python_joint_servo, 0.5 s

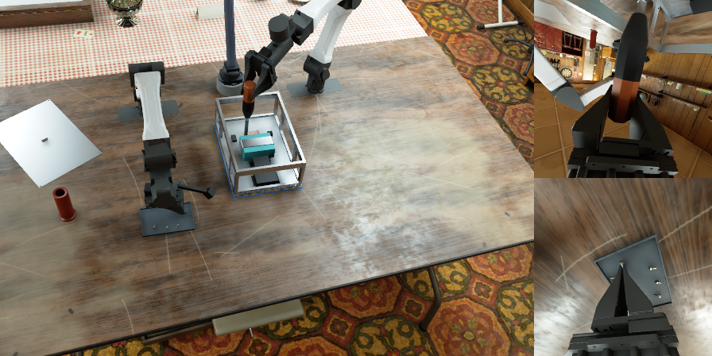R joints -3 38 79 63 87 103, 500 -273 776, 1 5 -100, 96 -28 -1, 2. L joints 58 -22 127 4 93 1, 276 -26 983, 55 -77 -33, 82 58 0, 34. Camera 1401 -410 2071, -58 25 -78, 29 95 9
right.servo_j([-0.054, 0.657, 1.378, 1.102, 1.524, 1.801])
right.gripper.move(0.002)
left.servo_j([1.006, -0.376, 2.209, 0.076, 1.621, 0.016])
left.gripper.move(0.034)

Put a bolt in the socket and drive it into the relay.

right.gripper.move(0.000)
left.servo_j([1.000, -0.372, 2.221, 0.060, 1.617, 0.016])
left.gripper.move(0.024)
